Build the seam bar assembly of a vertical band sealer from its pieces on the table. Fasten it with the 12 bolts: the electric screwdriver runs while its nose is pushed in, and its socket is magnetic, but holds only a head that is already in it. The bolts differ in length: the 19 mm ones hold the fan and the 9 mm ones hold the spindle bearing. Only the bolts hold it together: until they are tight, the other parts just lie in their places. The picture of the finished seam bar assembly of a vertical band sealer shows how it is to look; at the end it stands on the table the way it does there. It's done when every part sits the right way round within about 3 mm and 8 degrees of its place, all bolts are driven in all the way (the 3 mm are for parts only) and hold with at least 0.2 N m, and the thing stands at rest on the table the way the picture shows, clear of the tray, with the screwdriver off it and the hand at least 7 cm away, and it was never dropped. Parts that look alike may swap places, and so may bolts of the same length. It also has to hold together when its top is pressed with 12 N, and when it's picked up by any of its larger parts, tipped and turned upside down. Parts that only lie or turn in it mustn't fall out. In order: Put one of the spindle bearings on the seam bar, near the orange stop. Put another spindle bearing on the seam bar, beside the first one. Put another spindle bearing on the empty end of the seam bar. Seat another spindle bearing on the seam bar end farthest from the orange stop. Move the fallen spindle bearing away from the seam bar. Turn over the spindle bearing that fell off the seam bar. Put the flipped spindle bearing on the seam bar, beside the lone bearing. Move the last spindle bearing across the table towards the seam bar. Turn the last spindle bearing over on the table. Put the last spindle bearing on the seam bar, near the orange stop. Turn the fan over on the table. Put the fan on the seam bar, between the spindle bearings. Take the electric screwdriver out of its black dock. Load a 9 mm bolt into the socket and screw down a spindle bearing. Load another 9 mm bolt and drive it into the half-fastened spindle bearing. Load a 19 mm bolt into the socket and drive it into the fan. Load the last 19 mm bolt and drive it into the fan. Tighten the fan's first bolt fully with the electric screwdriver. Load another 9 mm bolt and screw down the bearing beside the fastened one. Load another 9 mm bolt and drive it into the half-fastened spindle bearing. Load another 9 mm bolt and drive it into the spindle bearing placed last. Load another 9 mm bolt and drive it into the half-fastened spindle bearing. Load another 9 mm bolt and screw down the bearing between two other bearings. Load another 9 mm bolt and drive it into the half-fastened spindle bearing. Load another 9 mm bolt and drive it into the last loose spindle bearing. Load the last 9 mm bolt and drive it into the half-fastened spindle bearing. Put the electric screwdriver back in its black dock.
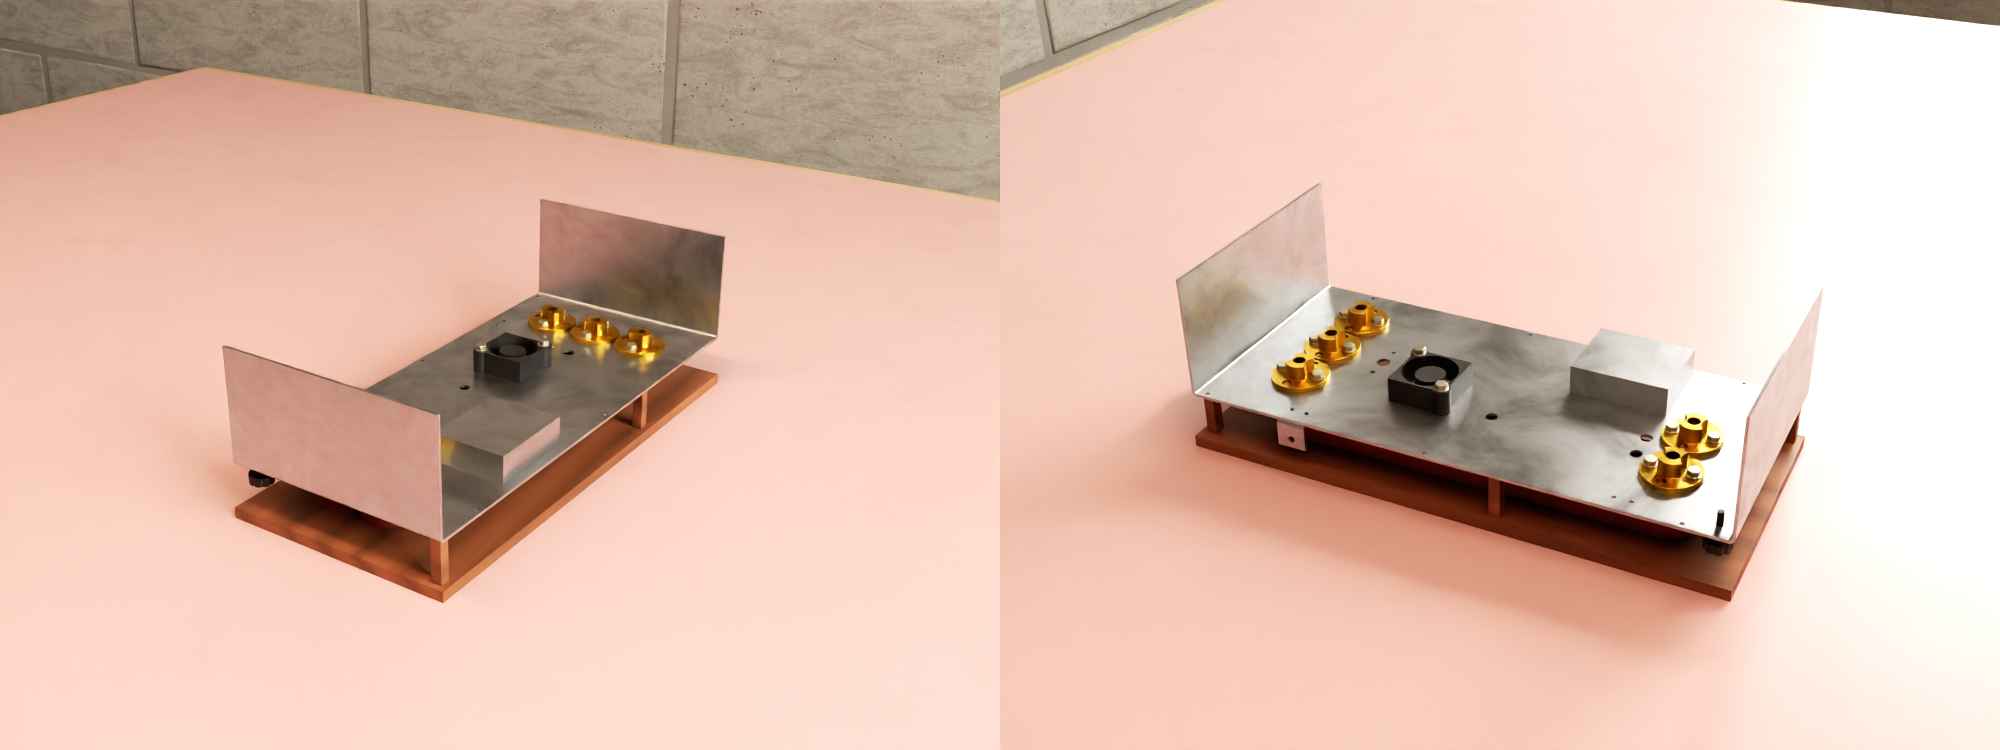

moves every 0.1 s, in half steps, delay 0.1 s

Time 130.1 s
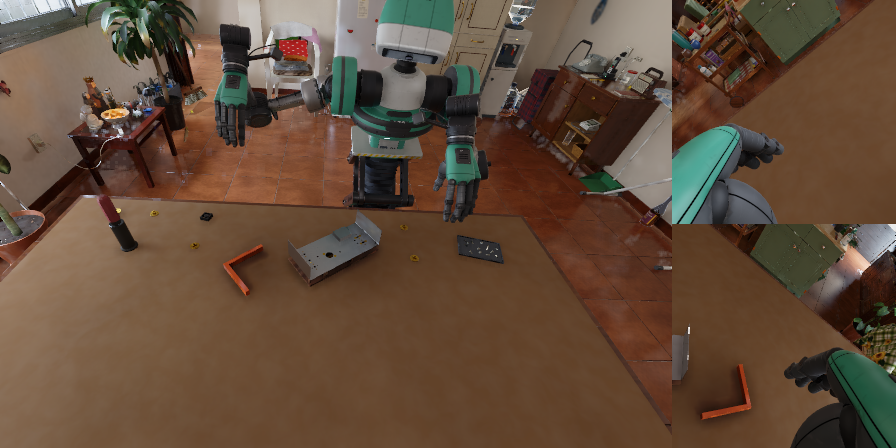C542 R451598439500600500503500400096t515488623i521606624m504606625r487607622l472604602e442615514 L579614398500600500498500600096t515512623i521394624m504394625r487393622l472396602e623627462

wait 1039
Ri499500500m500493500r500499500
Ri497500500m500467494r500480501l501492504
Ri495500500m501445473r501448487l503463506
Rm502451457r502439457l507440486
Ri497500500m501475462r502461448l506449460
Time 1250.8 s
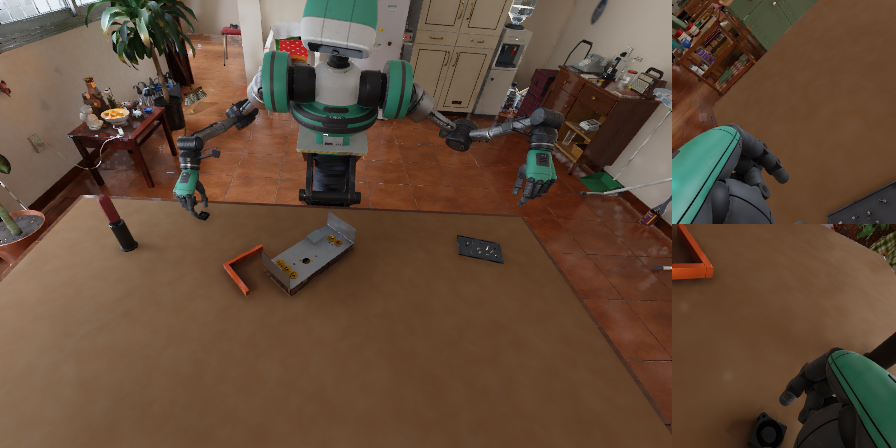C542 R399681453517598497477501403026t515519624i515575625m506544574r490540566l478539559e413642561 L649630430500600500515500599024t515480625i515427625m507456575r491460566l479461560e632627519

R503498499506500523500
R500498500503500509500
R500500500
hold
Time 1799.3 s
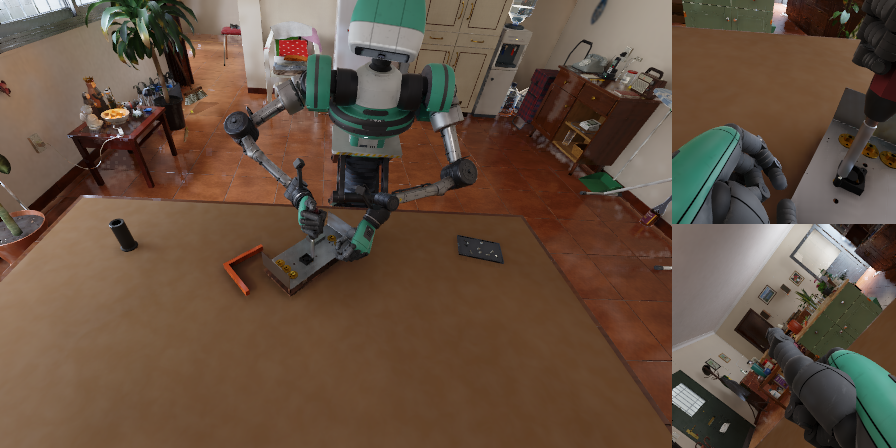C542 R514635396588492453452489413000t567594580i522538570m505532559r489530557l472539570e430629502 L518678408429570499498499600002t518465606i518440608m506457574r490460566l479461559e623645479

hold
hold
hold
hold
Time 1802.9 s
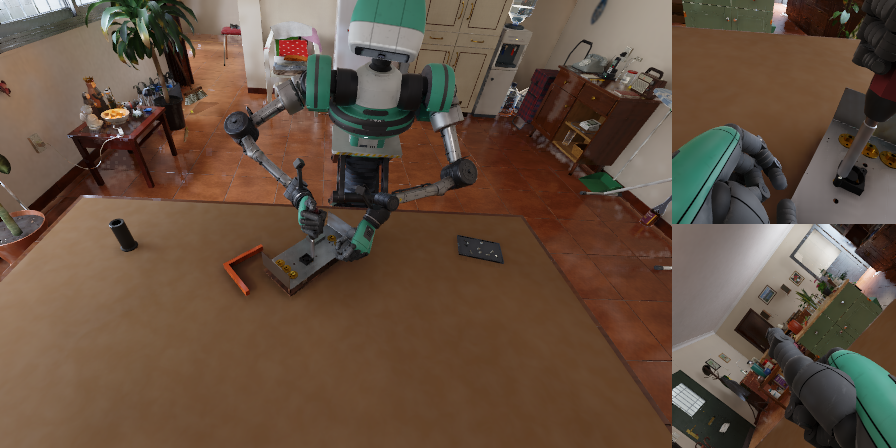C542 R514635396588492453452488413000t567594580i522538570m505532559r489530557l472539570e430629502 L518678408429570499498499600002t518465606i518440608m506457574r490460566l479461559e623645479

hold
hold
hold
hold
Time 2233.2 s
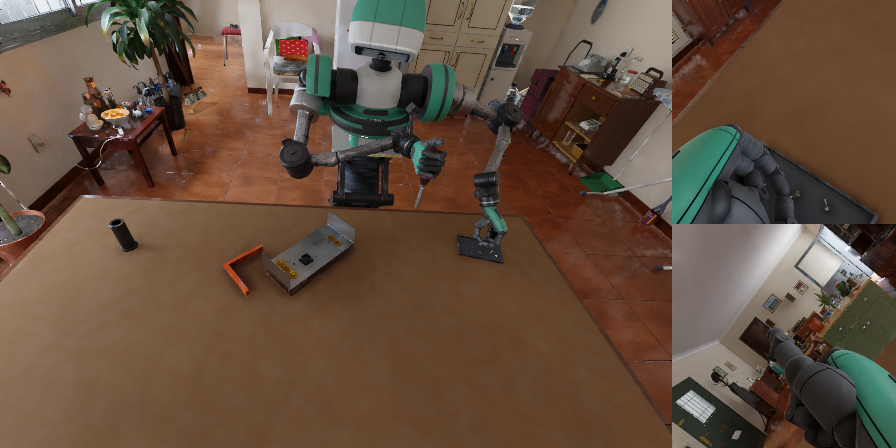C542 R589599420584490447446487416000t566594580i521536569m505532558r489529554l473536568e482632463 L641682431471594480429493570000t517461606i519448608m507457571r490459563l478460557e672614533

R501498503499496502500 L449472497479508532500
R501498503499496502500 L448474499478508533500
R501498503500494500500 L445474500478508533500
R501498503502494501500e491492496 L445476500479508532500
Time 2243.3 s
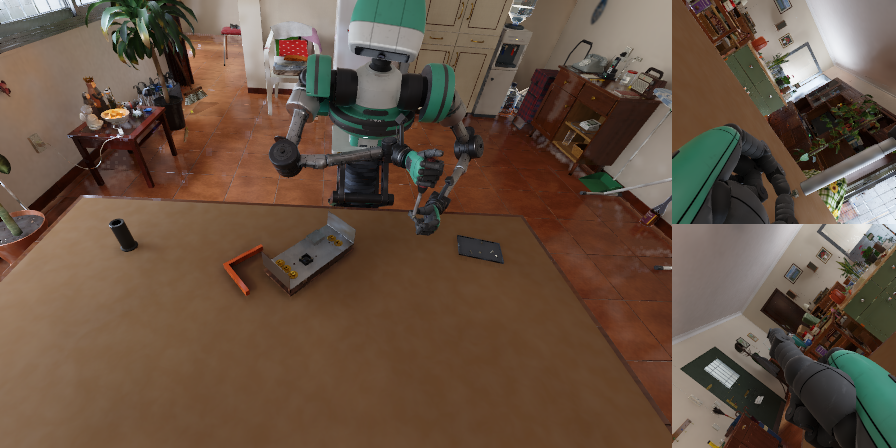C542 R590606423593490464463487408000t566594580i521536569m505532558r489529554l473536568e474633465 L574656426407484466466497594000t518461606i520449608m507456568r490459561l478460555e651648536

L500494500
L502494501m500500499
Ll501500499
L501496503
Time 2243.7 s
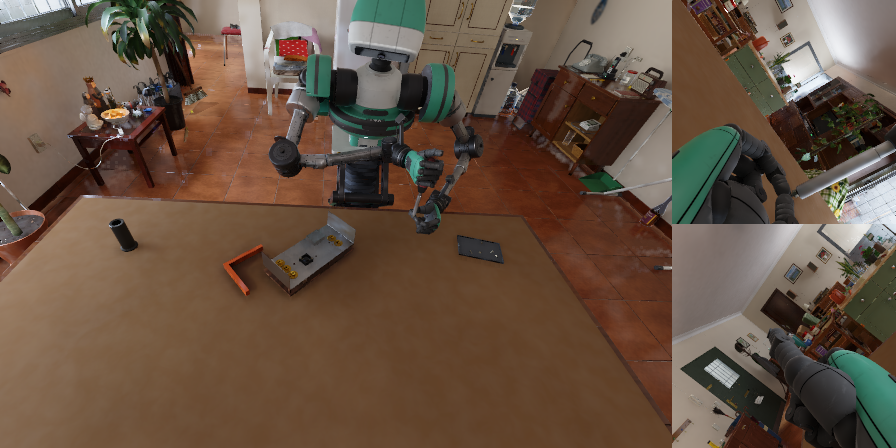C542 R590606423593490464463487408000t566594580i521536569m505532558r489529554l473536568e474633465 L574655426407485466466497594000t518461606i520449608m507456566r490458559l478459554e651648537

hold
L497496501500494500500
L498498499500486500500
L497500501500488500500
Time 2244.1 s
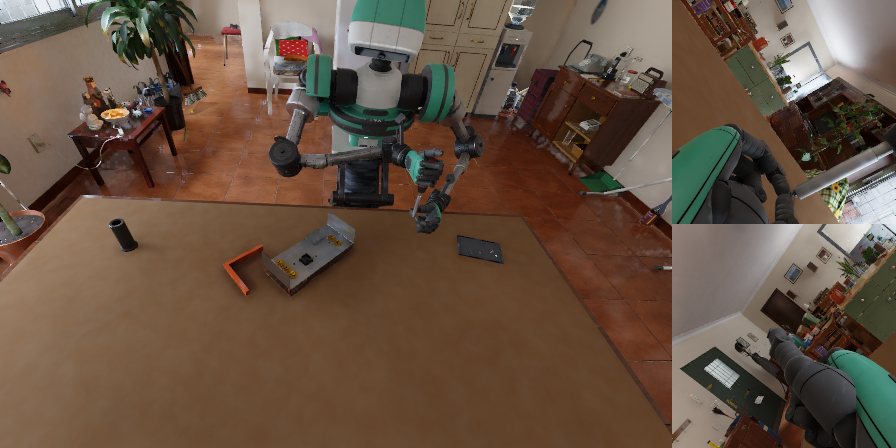C542 R590606423593490464463487408000t566594580i521536569m505532558r489529554l473536568e474633465 L574654426408485465465497593000t518461607i520449608m507456566r490458559l479459553e650648538

hold
L498498499500504500500
L501498498500512500500
L503498499500518500500
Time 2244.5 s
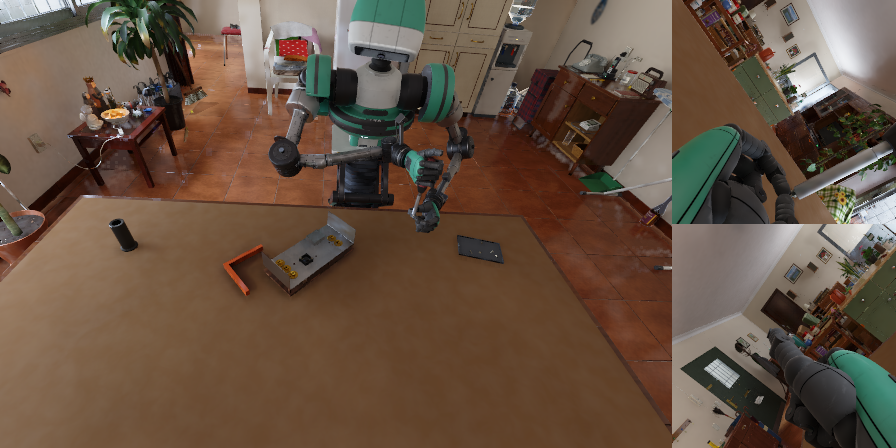C542 R590606423593490464463487408000t566594580i521536569m505532558r489529554l473536568e474633465 L574654426409485461460497592000t518461607i520449608m507456566r490458559l479459553e646651541

L503498502500520500500
L503500502500514500500
L503500502
L499500502500496500500
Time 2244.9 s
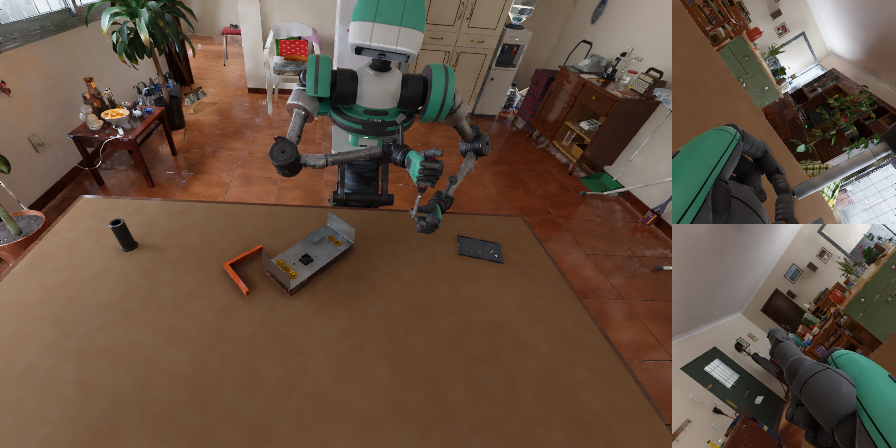C542 R590606423593490464463487408000t566594580i521536569m505532558r489529554l473536568e474633465 L575654427406484471471497596000t518461607i520449608m507456566r490458559l479459553e656643532

L498498499498488499500
L497498501500488500500
hold
L500498500500498500500
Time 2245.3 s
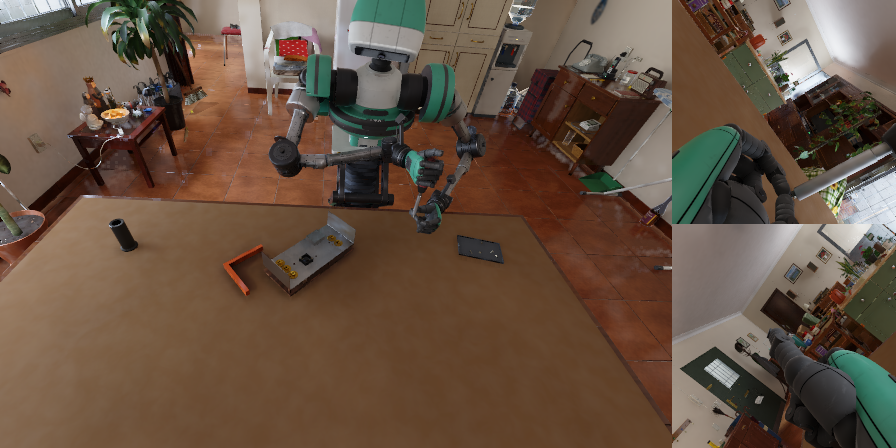C542 R590606423593490464463487408000t566594580i521536569m505532558r489529554l473536568e474633465 L574654426407485466466497594000t518461607i520449608m507456566r490458559l479459553e652647536

hold
hold
hold
hold
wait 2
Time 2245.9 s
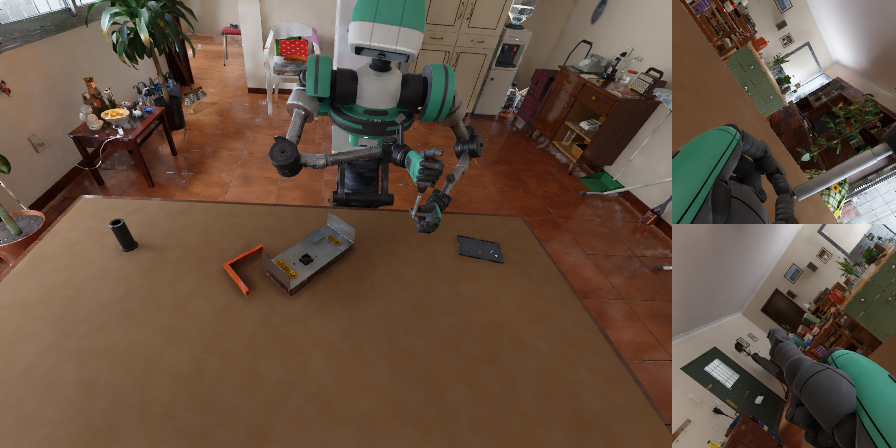C542 R590606423593490464463487408000t566594580i521536569m505532558r489529554l473536568e474633465 L575654426407485466466497594000t518461607i520449608m507456566r490458559l479459553e652647536

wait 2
Lm500500501l500500501
Lt500498499i500502499m500500502r500500501
L501498503r500500502l500501502
Lm500500502r500501502
L500496500l501501502
Lm500500502r500500501
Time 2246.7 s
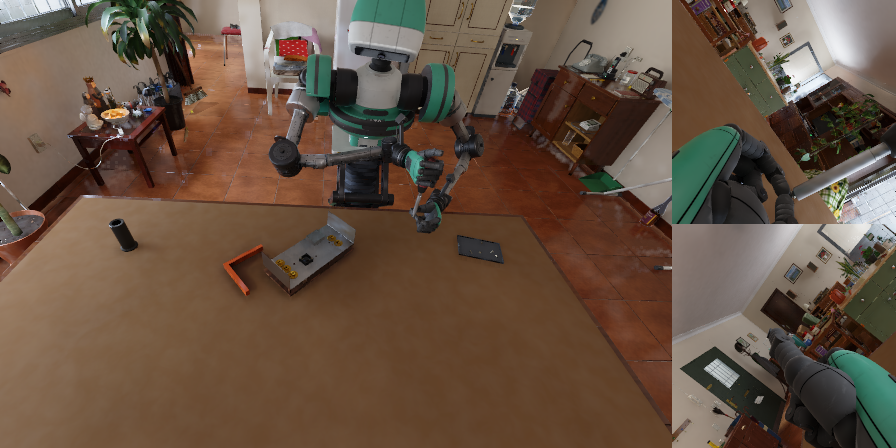C542 R590606423593490464463487408000t566594580i521536569m505532558r489529554l473536568e474633465 L575654427407485466466497594000t518461607i519449608m507456568r490459561l478460555e652647537

Lr500500501
L499502502i500501499
L497504501t500499499r500500501
L498508499m500500501l500500501
L498508499
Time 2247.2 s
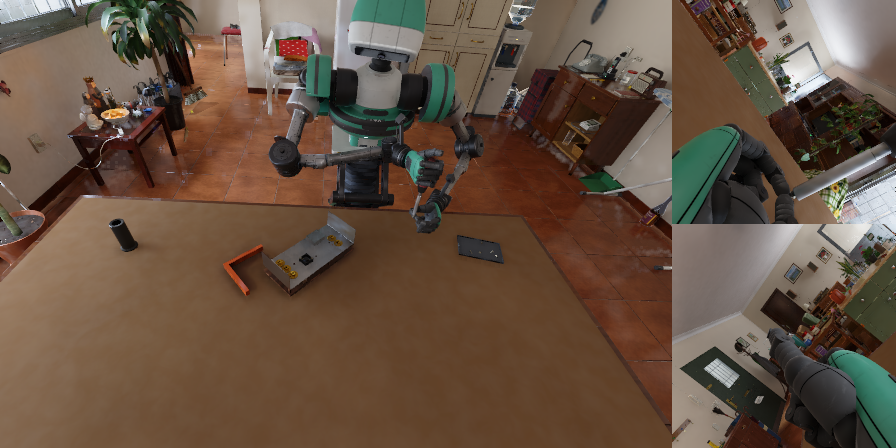C542 R590606423593490464463487408000t566594580i521536569m505532558r489529554l473536568e474633465 L574654426407484466466497594000t518461607i519448608m507456570r490459562l479460556e652647537

L500508500e504496493
L500506500
L502504501
hold
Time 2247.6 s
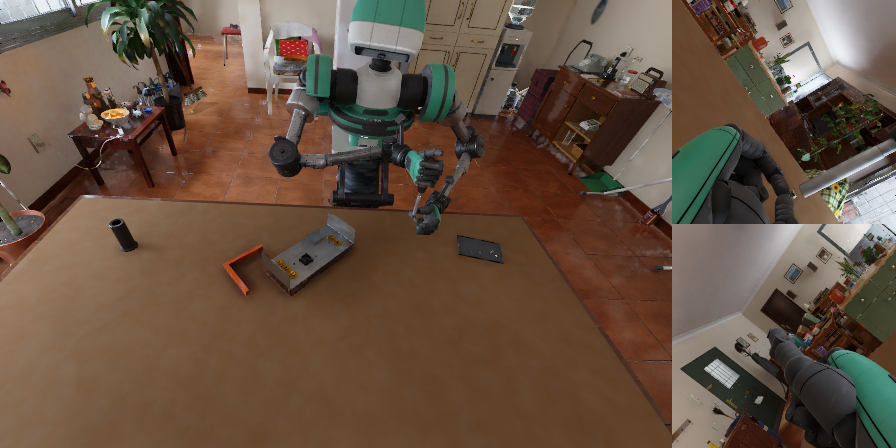C542 R590606423593490464463487408000t566594580i521536569m505532558r489529554l473536568e474633465 L574656426407484466466497594000t518461606i519448608m507456570r490459563l479460557e652647535

hold
hold
hold
L500500500
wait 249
L499498502496502499500t501496498i501503498
L499500502490508501500t501495497i501505497m500500497r500500497l500499498
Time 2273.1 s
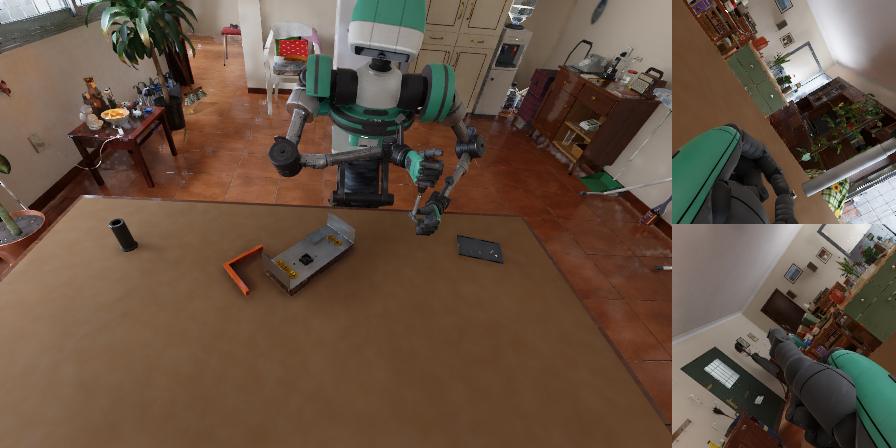C542 R590606423593490464463487408000t566594580i521536569m505532558r489529554l473536568e474633465 L574656426407485466466497594000t518461606i519448608m507456570r490459563l479460557e652647535

L500498500486512500500l501499498
L501496498484514499500m500500497l501499498
L501492498487512498500m500500497r500499497l500499498
L500492500m500500497l500500498
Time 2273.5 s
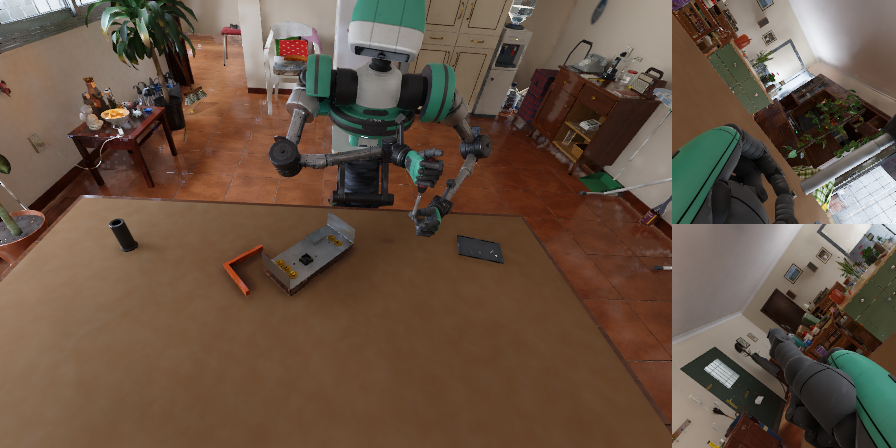C542 R590606423593490464463487408000t566594580i521536569m505532558r489529554l473536568e474633465 L574656426405482473472506596000t518461606i519448608m507456568r490459560l479459555e656644529

L499492502497502501500m500500497r500499497l500500498e509490487
L499494502m500499498l500499498
L500494500m500499498r500499498
L500494500
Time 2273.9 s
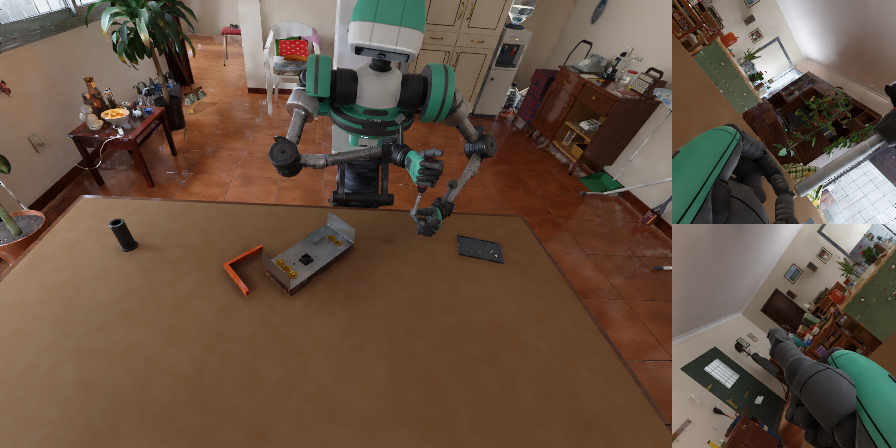C542 R590606423593490464463487408000t566594580i521536569m505532558r489529554l473536568e474633465 L574654427405481477475509596000t518461606i519448608m507456564r490458557l478459552e658642526

L500494500
hold
L499498502500496500500
L497498501500490500500
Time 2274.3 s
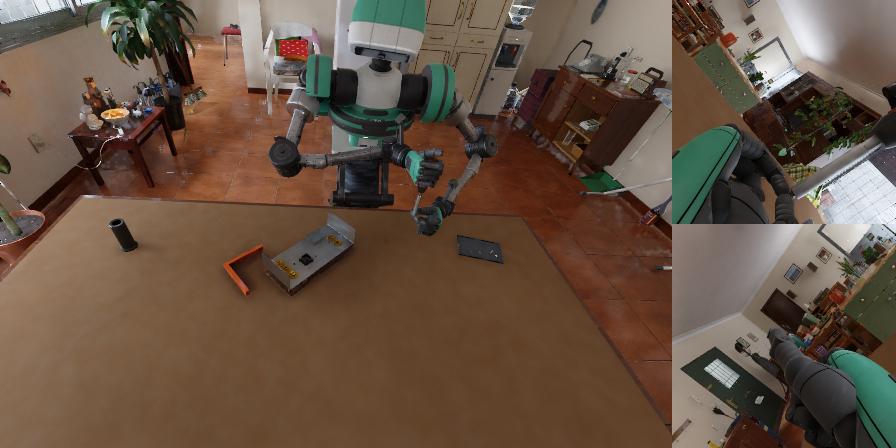C542 R590606423593490464463487408000t566594580i521536569m505532558r489529554l473536568e474633465 L574654426405481477475509596000t518461606i519448608m507455563r490457556l478458551e658641526

L497498501500488500500
L498498499500492500500
L500498500500500500500
L500498500500510500500
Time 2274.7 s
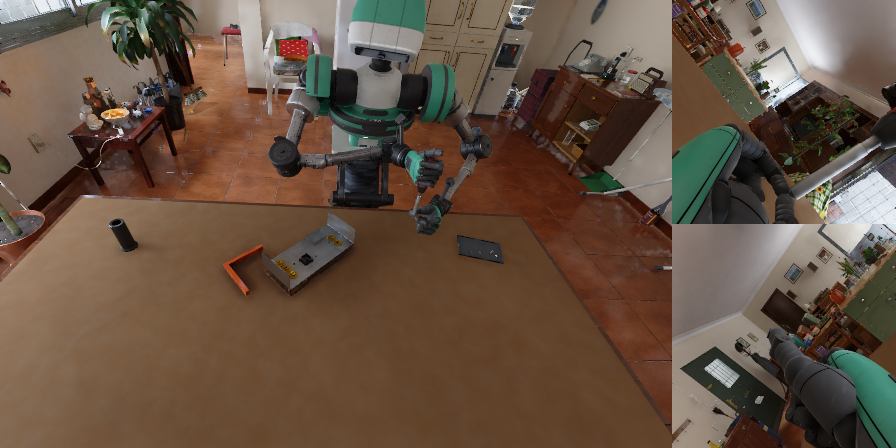C542 R590606423593490464463487408000t566594580i521536569m505532558r488529554l473536568e474633465 L574653426406481471469509595000t518461606i519449608m507455563r490457556l478458551e655644530

L502500501500518500500
L502498501500520500500
L504500501500516500500
Lt500495498
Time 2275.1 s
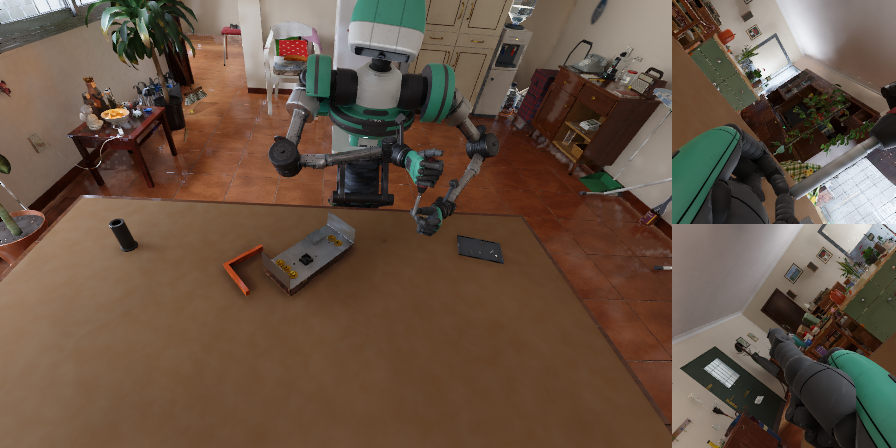C542 R590606423593490464463487408000t566594580i521536569m505532558r488529554l473536568e474633465 L574653427404481480478509597000t518461606i519449608m507455563r490457556l478458551e659640524

L502498501500498500500
L500498500500490500500
L500498500500488500500
hold
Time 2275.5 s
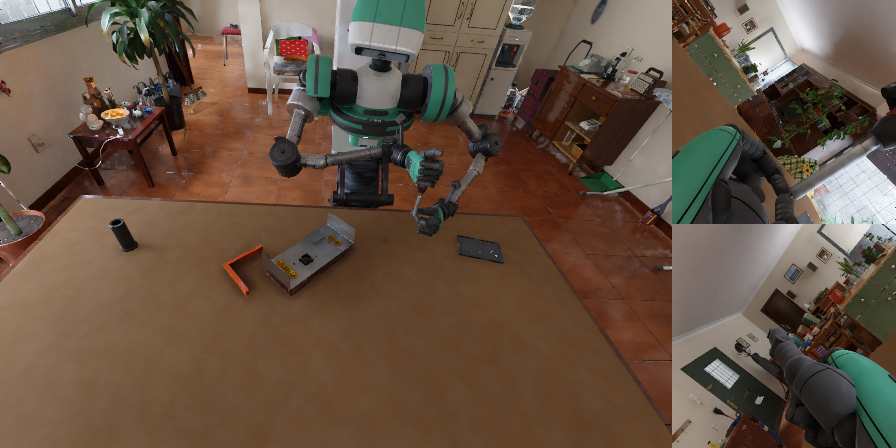C542 R590606423593490464463488408000t566594580i521536569m505532558r488529554l473536568e474633465 L575653427404481480479509597000t518461606i519448608m507455563r490457556l478458551e660639524

L500500500500496500500
L500500500
hold
hold
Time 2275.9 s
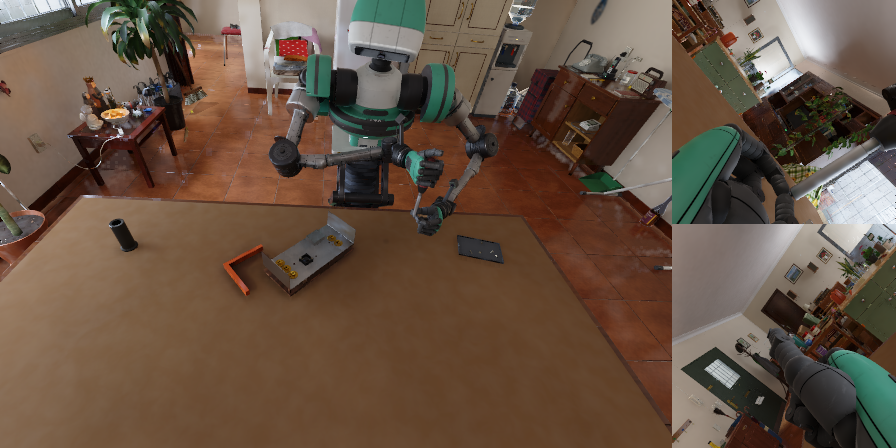C542 R590606423593490464463487408000t566594580i521536569m505532558r488529554l473536568e474633465 L575653426405481477475509596000t518461606i519448608m507455563r490457556l478458551e659641526

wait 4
Lt500496498
L498498499t500497499i501504498m500500501r500500501
Lt499498499m500500502r500500502l501501501
L499498502i500503498m500501503r500501503l501501502
L501498503i500502498m500501503l501501502
